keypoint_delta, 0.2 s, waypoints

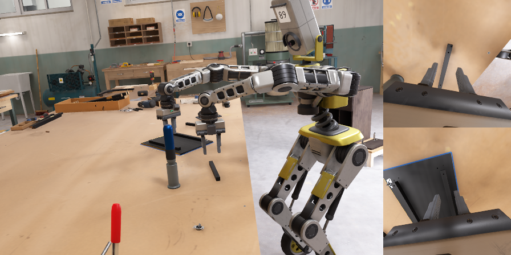R -137 431 1551, 0 100 -1, -72 -1 -70, 34. L 44 443 1274, 1 100 0, 99 -1 10, 45. Base. Camera 521, -2 26 97, 100 8 0

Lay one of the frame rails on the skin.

R500500500 L501518482 B500500500
